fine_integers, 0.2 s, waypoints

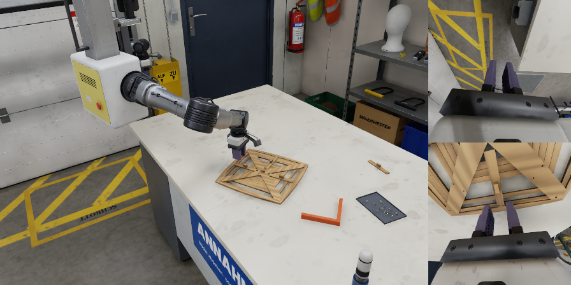R 290 -504 68, 0 0 -100, -97 -26 0, 27. L 380 340 209, 0 0 -100, -34 -94 0, 16. Base. Camera -618 -1428 896, 55 66 -51, 74 -67 -6
29012,-50353,6835,-24925,19120,90,2669,38033,34016,20925,-30941,5435,43,1569,0,0,0

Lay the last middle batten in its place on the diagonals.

29243,-49885,7085,-24840,19230,89,2669,38036,33989,20924,-30940,5435,42,1569,10,-5,-2
